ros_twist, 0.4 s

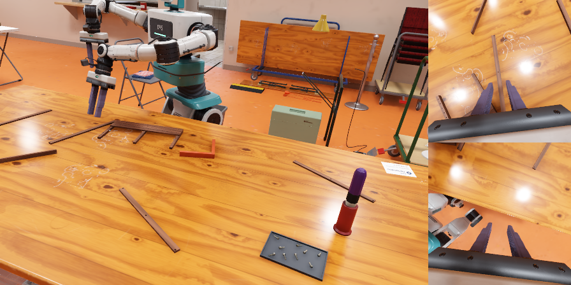R 374 -251 178, 0 0 -100, 64 -77 0, 44. L 537 109 70, 34 10 -94, 26 -97 -1, 37. Base. Camera 964 1356 570, -60 -67 -44, -76 64 7

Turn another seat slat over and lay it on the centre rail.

right_twist: {linear: {x: 0.000, y: 0.000, z: 0.000}, angular: {x: 0.00, y: 0.00, z: 0.00}}
right_gripper: {position: 0.044}
left_twist: {linear: {x: 0.094, y: 0.025, z: 0.047}, angular: {x: -0.18, y: 0.61, z: 0.01}}
left_gripper: {position: 0.040}
cmd_vel: {linear: {x: 0.000, y: 0.000}, angular: {z: 0.000}}
